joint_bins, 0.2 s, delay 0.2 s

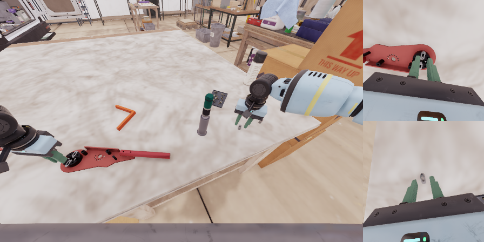R joints 124 43 -107 84 93 -75 66, 584 -288 33, 0 0 -100, 44 90 0, 32. L joints 127 87 -104 120 86 -83 30, 393 439 65, 0 0 -100, 7 100 0, 18. Torso joints 344. Base. Head 0 49. Camera 213 0 482, 65 0 -76, 0 -100 0

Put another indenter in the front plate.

127 128 128 128 128 129 128 74 128 128 128 128 128 128 128 43 128 128 128 128 128 128
